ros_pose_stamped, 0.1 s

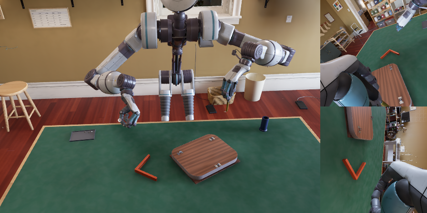R 631 -338 944, 53 -51 -68, 65 76 -6, 0, tips 24 50 133, 28 65 135, 9 54 84. L 558 233 1077, 2 -3 -100, -68 74 -3, 23, tips 21 -38 153, 33 -81 154, 9 -81 154. Base. Camera 1793 -144 1795, -85 0 -53, 2 100 -3
right_pose: {position: {x: 0.6308, y: -0.3379, z: 0.9441}, orientation: {x: 0.306, y: 0.863, z: -0.166, w: 0.367}}
right_gripper: {position: 0.0000}
right_thumb: {thumb_x: 0.0244, thumb_y: 0.0504, thumb_z: 0.1333}
right_index: {index_x: 0.0280, index_y: 0.0653, index_z: 0.1353}
right_middle: {middle_x: 0.0088, middle_y: 0.0544, middle_z: 0.0835}
left_pose: {position: {x: 0.5576, y: 0.2334, z: 1.0773}, orientation: {x: -0.362, y: 0.932, z: -0.017, w: 0.003}}
left_gripper: {position: 0.0231}
left_thumb: {thumb_x: 0.0214, thumb_y: -0.0378, thumb_z: 0.1528}
left_index: {index_x: 0.0333, index_y: -0.0814, index_z: 0.1543}
left_middle: {middle_x: 0.0093, middle_y: -0.0814, middle_z: 0.1542}
base: {forward: 0.0000, left: 0.0000, turn_left: 0.000}

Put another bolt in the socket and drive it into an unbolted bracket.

right_pose: {position: {x: 0.6387, y: -0.3150, z: 0.9394}, orientation: {x: 0.313, y: 0.823, z: -0.152, w: 0.449}}
right_thumb: {thumb_x: 0.0253, thumb_y: 0.0538, thumb_z: 0.1320}
right_index: {index_x: 0.0287, index_y: 0.0627, index_z: 0.1340}
right_middle: {middle_x: 0.0088, middle_y: 0.0544, middle_z: 0.0834}
left_pose: {position: {x: 0.5745, y: 0.1836, z: 1.0893}, orientation: {x: -0.346, y: 0.938, z: -0.020, w: 0.006}}
left_gripper: {position: 0.0081}
left_thumb: {thumb_x: 0.0241, thumb_y: -0.0643, thumb_z: 0.1434}
left_index: {index_x: 0.0320, index_y: -0.0676, index_z: 0.1503}
left_middle: {middle_x: 0.0082, middle_y: -0.0695, middle_z: 0.1500}
base: {forward: 0.0000, left: -0.0001, turn_left: 0.000}
